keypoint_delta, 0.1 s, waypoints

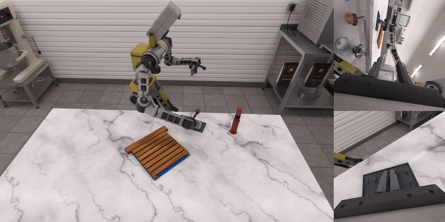R 193 961 999, 39 60 70, 87 0 -49, 6. L 200 847 1478, -32 -1 -95, 0 -100 1, 40. Base. Camera 987, -1 65 76, 100 1 0

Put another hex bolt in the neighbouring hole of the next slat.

R492462486501516485491516491 L500499500 B500500500
